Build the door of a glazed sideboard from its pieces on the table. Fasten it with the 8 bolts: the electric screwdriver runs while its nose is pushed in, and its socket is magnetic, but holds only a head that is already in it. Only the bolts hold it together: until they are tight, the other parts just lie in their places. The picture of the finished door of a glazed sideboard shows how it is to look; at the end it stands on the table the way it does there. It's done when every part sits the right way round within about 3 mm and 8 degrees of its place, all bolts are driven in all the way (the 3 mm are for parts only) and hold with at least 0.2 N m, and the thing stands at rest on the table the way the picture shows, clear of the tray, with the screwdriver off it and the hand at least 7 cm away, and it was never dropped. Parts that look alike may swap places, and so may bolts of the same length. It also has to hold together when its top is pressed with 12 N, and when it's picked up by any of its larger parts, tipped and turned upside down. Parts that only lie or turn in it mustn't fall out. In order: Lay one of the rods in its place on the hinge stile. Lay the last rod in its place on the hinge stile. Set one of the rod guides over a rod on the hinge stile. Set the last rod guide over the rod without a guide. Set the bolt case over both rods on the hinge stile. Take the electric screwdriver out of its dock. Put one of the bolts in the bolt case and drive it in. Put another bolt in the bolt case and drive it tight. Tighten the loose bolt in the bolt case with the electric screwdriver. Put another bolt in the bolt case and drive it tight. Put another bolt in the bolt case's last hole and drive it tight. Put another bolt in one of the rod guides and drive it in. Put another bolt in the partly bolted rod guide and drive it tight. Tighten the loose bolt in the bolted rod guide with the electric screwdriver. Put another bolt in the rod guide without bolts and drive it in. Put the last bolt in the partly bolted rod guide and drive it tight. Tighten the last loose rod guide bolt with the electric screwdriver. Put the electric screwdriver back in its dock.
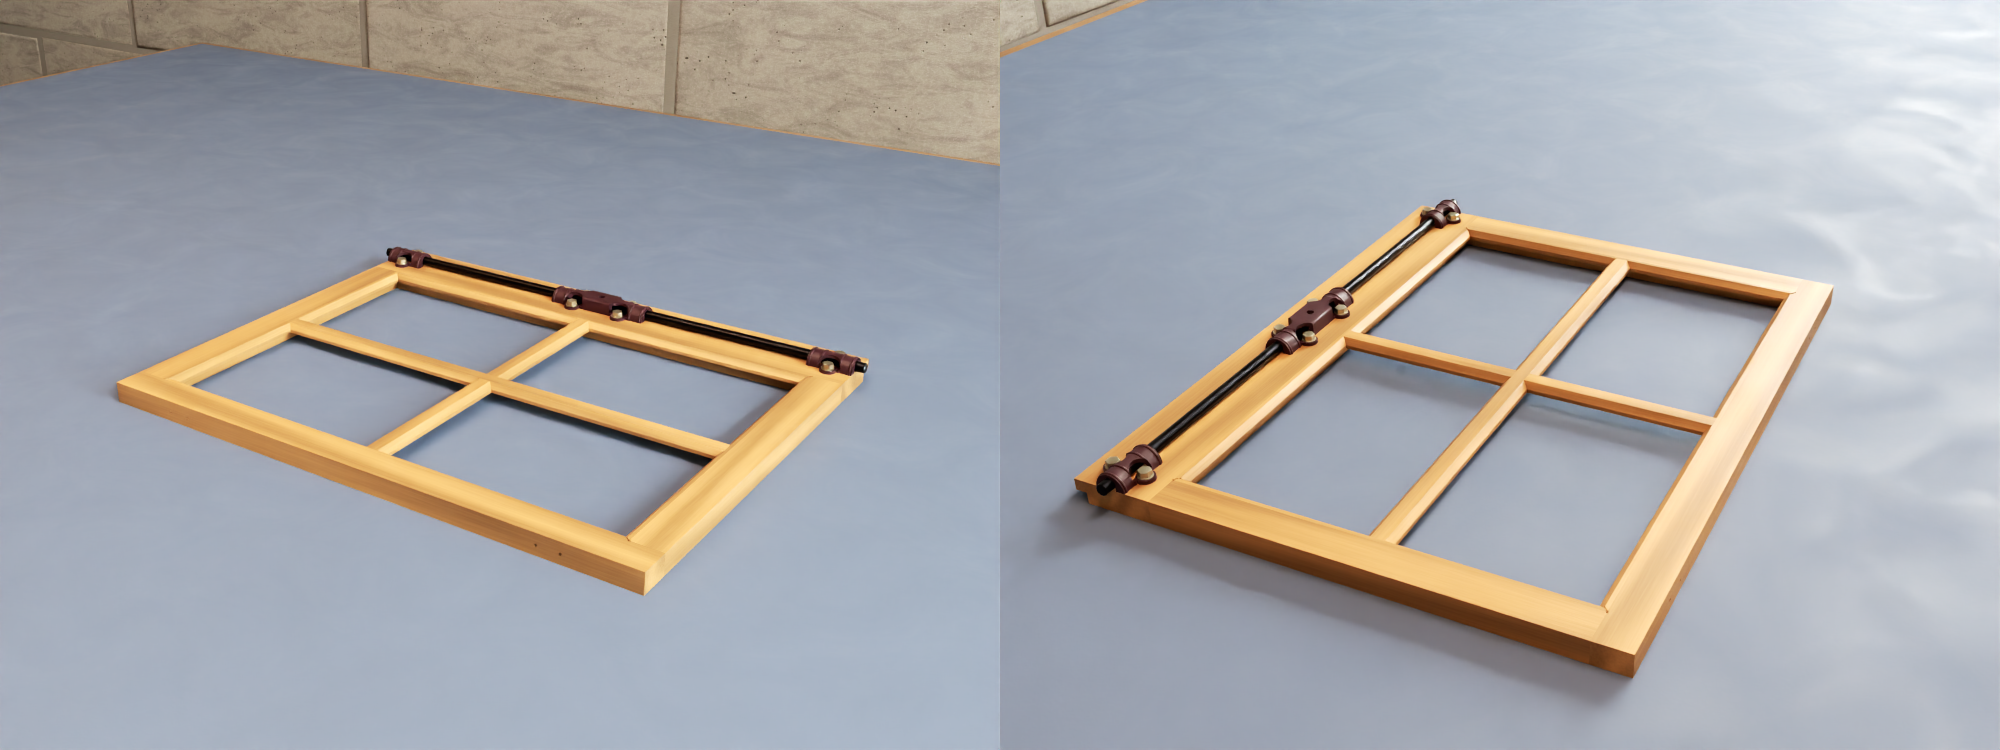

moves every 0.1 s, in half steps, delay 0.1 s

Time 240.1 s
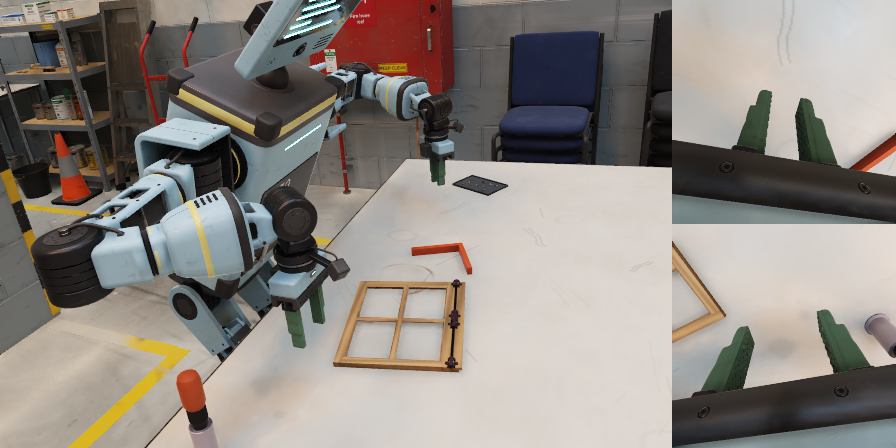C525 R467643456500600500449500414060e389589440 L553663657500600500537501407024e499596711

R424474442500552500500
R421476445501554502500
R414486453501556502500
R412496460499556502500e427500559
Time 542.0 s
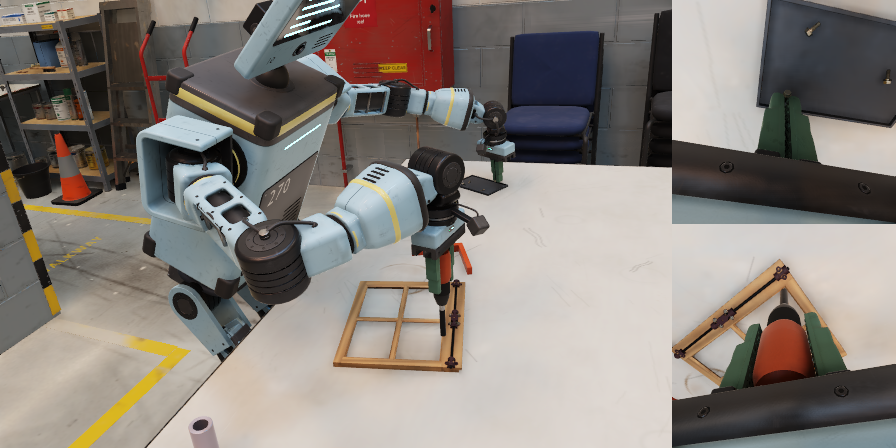C525 R530643485500600501442500419038e465602446 L605684699507600506443499582002e527608693

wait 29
L499498496498500501500
L494496485
L489494468497498505500
L480490443494496510500
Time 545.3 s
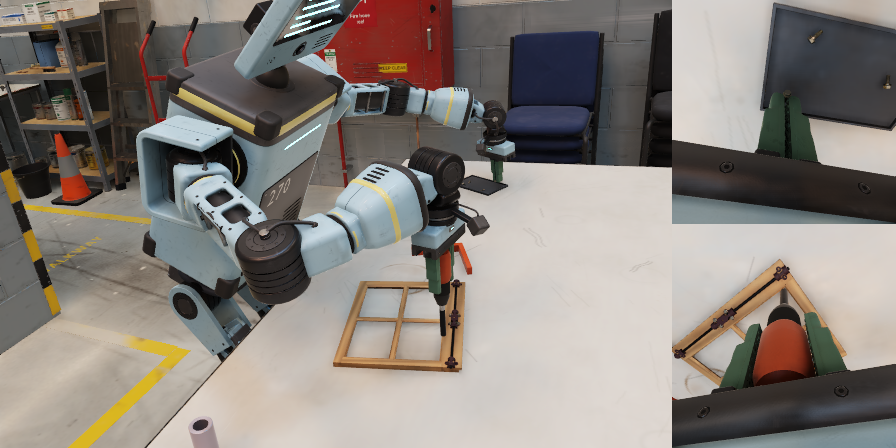C525 R530643485500600501442500419038e465602446 L604683695506600505442499582002e526607694

L476484421491494511500
L469478409489492513500
L463476404488492516500
L461478405488492516500
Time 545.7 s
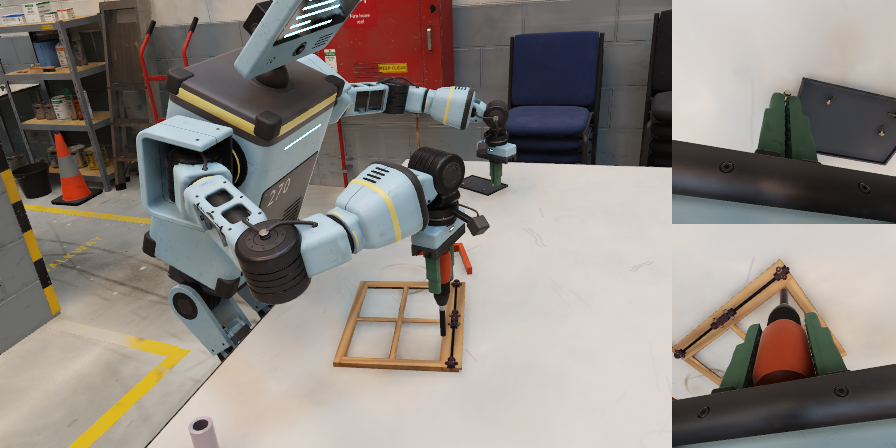C525 R530643485500600501442500419038e465602446 L597678676496600498438499578002e526606694

L462482407488492516500
L459488405487492514500
L459494403485492514500
L464498400485492514500
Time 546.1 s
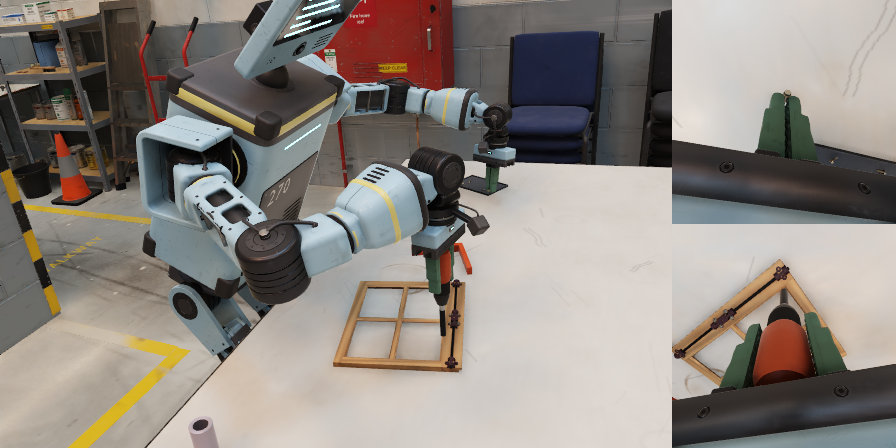C525 R530643485500600501442500419038e465602446 L588675655486598488433500574002e527607693

L470498398487492514500
L469496396487494514500
L467496395485494514500e520516474
L465498396485492514500
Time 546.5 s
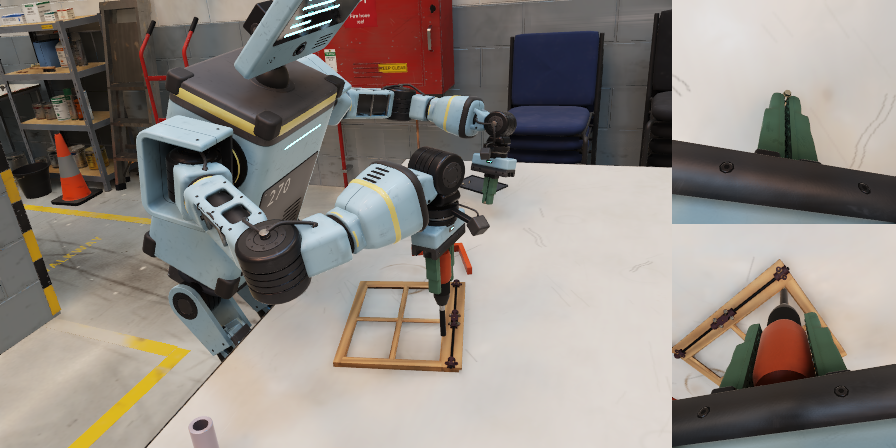C525 R530643485500600501442500419038e465602446 L581675632476594477429499571002e531611688

L466498397487492512500
L466496397487492512500
L466494397485492512500
L464496400485492512500
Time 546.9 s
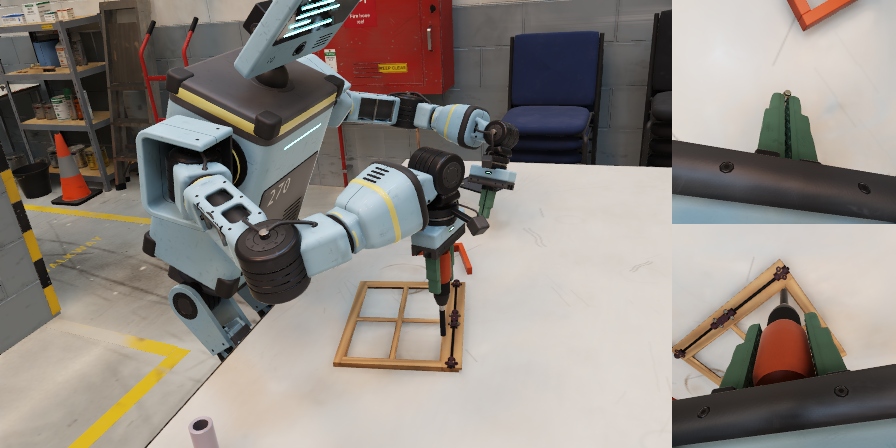C525 R530643485500600501442500419038e465602446 L574674609469589466425499566002e535617681

L465496402485492512500
L469498403485492512500
L471500402484492511500
L469502401484492511500e514526459
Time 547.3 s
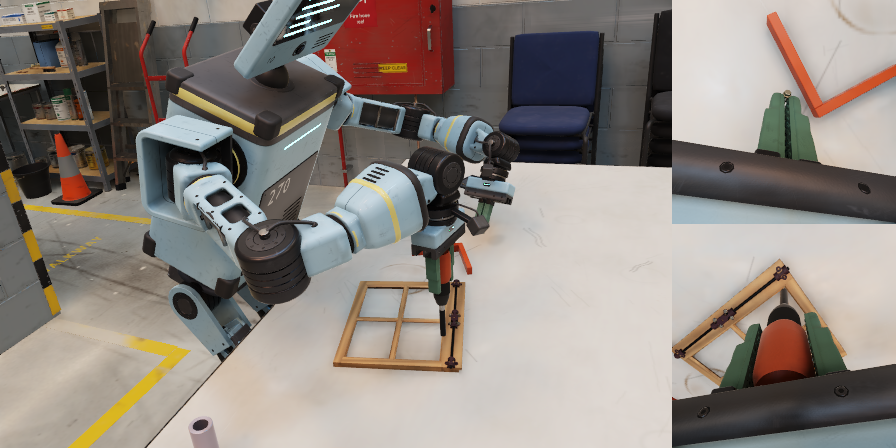C525 R530643485500600501442500419038e465602446 L566673587464581454421499562002e538624672

L466500399484492511500
L464500400484492511500
L462502400484492511500
L464500398484492511500
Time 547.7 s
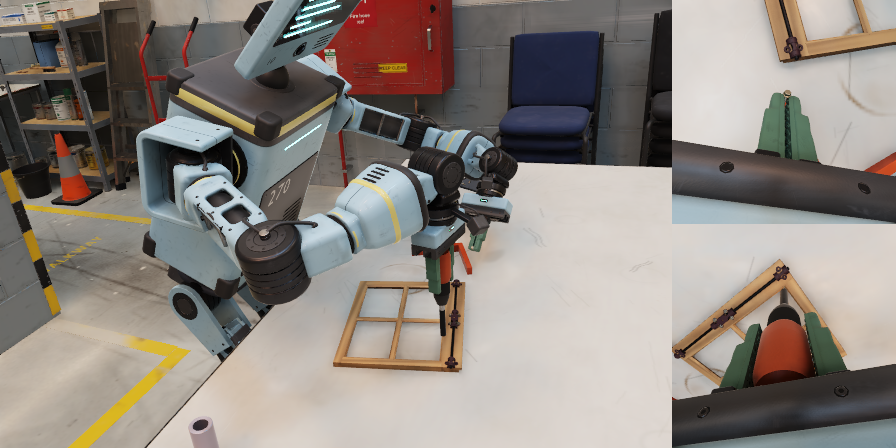C525 R530643485500600501442500419038e465602446 L558674564460572443418499557002e540630661

L465498396484492511500
L467496395484492509500
L469498396484490509500
L470500400484490509500
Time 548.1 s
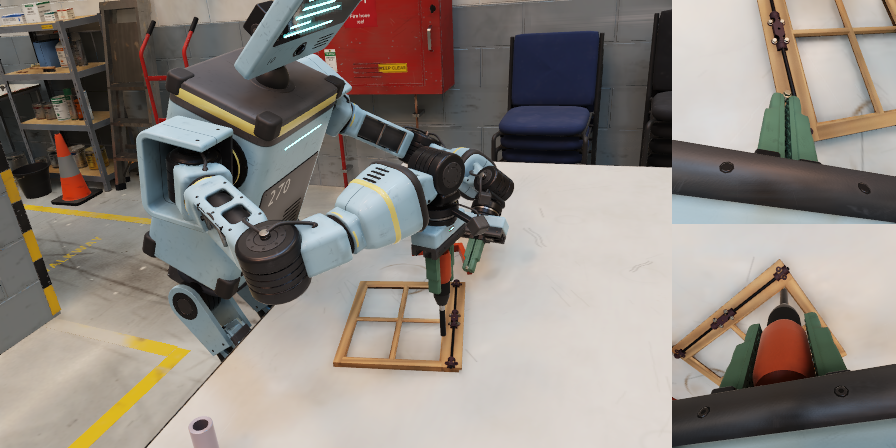C525 R530643485500600501442500419038e465602446 L551673541459561433414499552002e540638647

L472504404484492509500
L470506405482492509500
L468508405482492509500
L465510404484492509500
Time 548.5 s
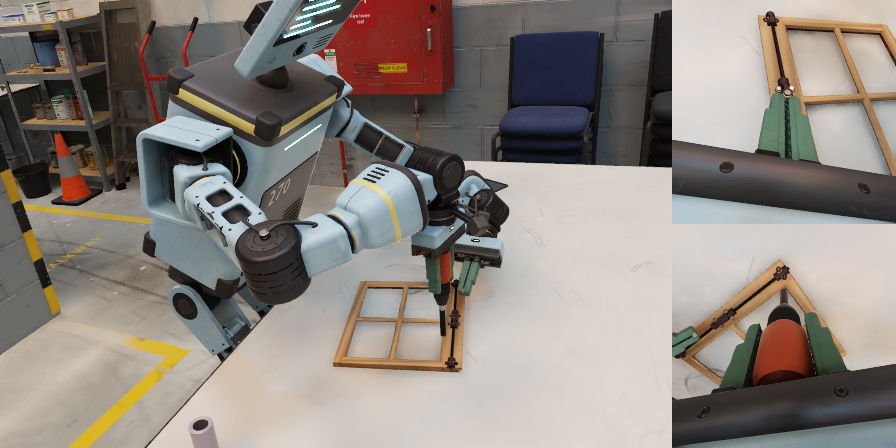C525 R530643485500600501442500419038e465602446 L544674519459549423412499547002e536645633

L467508403483492507500
L467508410485492506500
L469506417487492506500
L475506426488494503500
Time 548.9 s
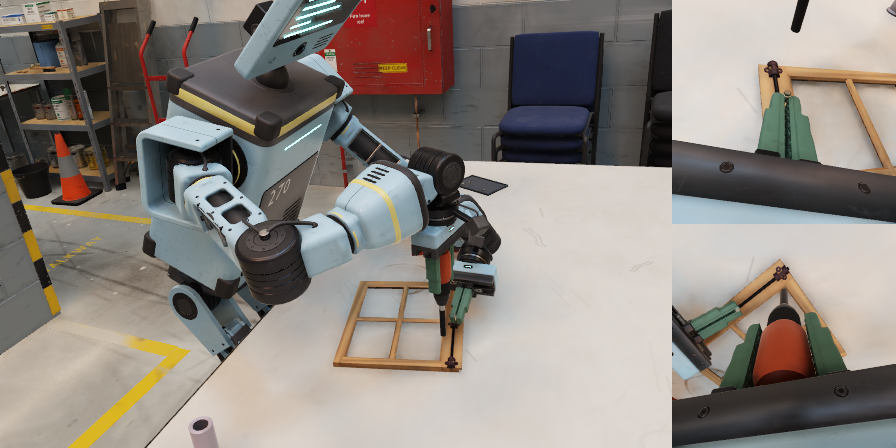C525 R530643485500600501442500419038e465602446 L537676499461537416409499542002e530650617

L480506435492496502500
L483504445
L483502455
L486500471
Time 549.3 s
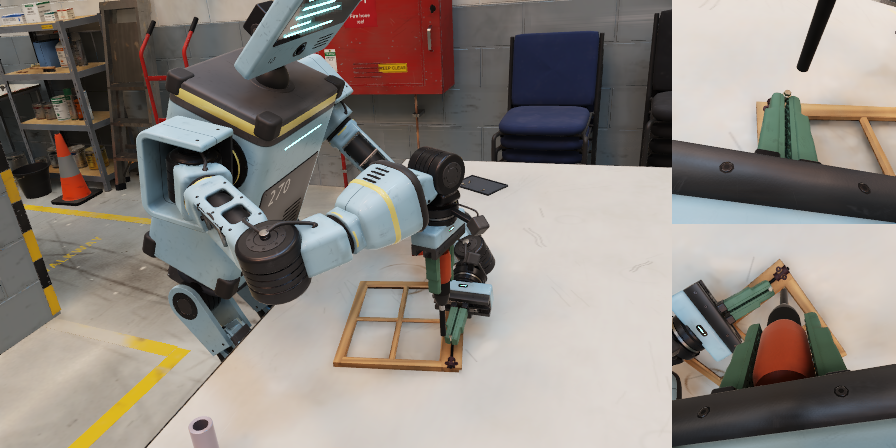C525 R530643485500600501442500419038e465602446 L533677486462534414409500541002e526649605

L491498484
hold
hold
hold
hold
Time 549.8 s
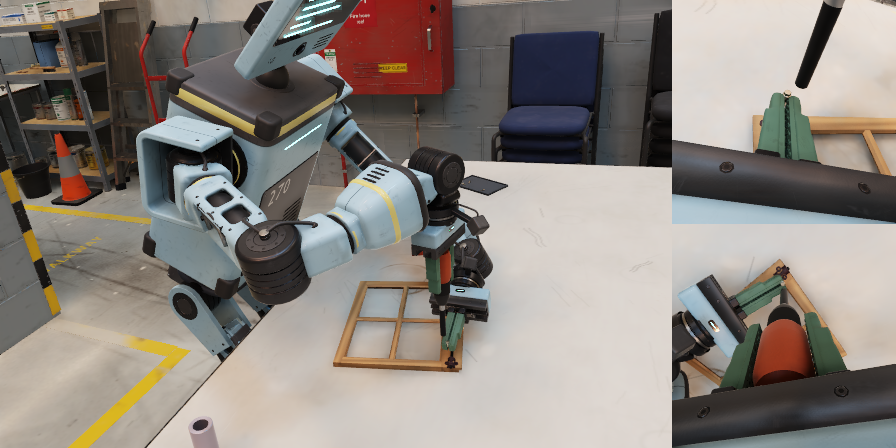C525 R530643485500600501442500419038e465602446 L531677484462534414409500540002e525649603

L500500500
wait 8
R502500499
R504502499
R506504498
R505504496
R505502496
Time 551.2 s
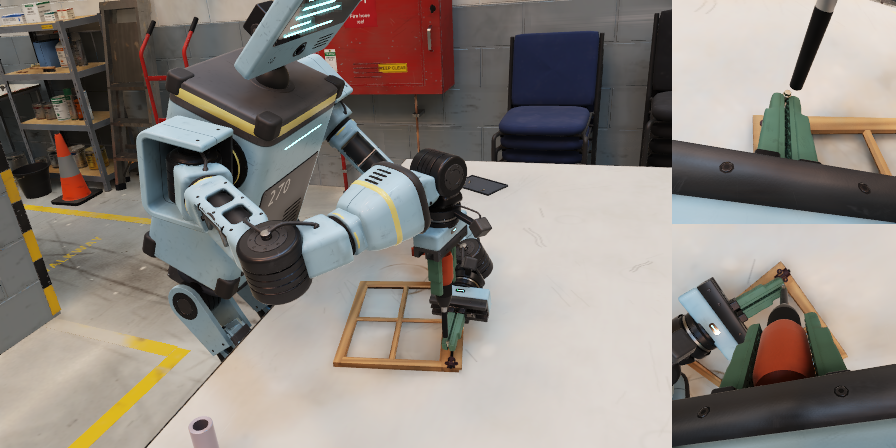C525 R531644484500600501442500419038e465603446 L531677484462534414409500540002e525649603

R506502498
R504502499
R501506498
R498506499
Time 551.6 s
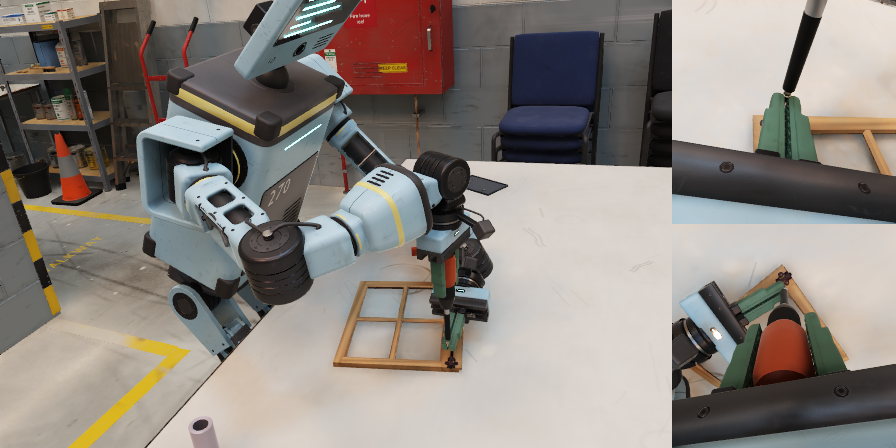C525 R532645484500600501442500419038e465603446 L531677484462534414409500540002e525649603

R498504501
R499502502
R501502502
R500502500
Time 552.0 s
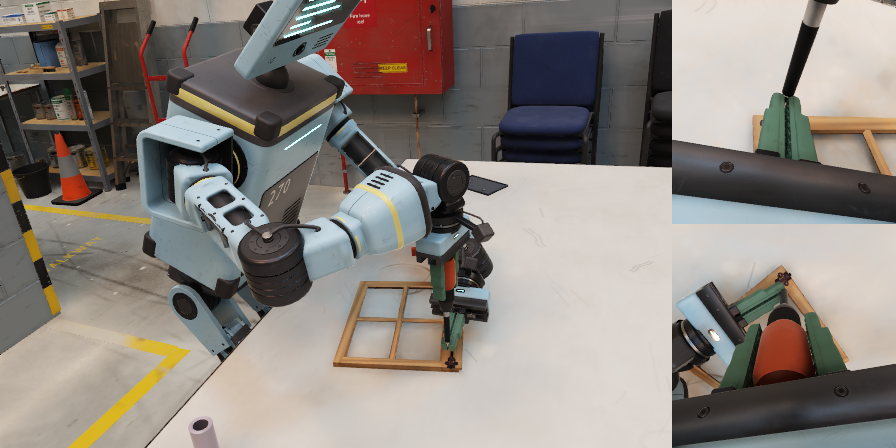C525 R532646484500600501442500419038e465604446 L531677484462534414409500540002e525649603

R500498500
hold
hold
hold
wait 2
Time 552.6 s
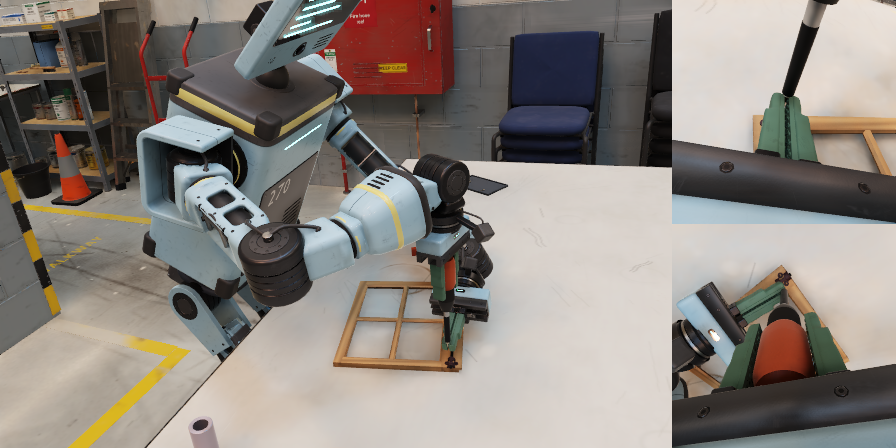C525 R532646484500600501442500419038e465603446 L531677484462534414409500540002e525649603

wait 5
R499498498
R499500498
R502500499
hold
R501498502
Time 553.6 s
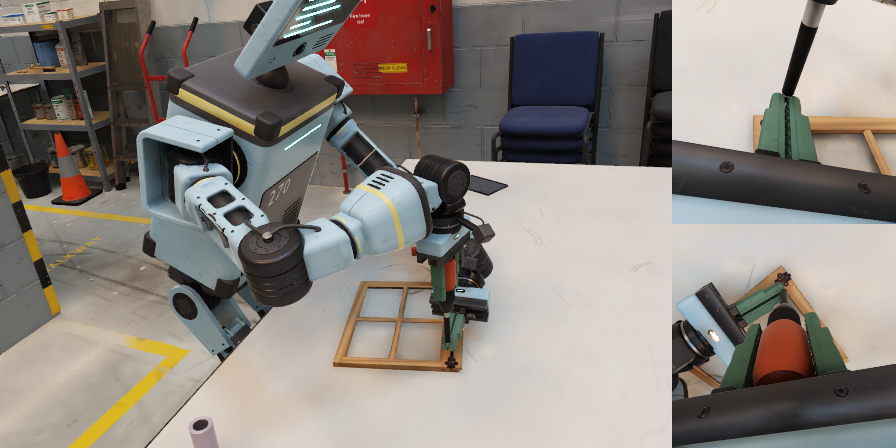C525 R532646484499600501442500419038e465604446 L532677484462534414408500540002e525649603

R499498502
hold
R498500501
hold
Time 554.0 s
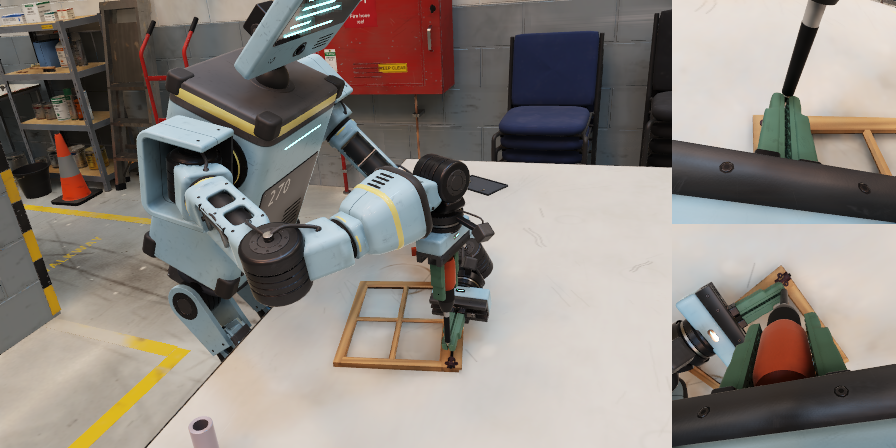C525 R531646484500600500442500419038e465604446 L531677484462534414409500540002e525649603

hold
hold
R500498500500512500500
R500500500500528500500
R500500500500534500500
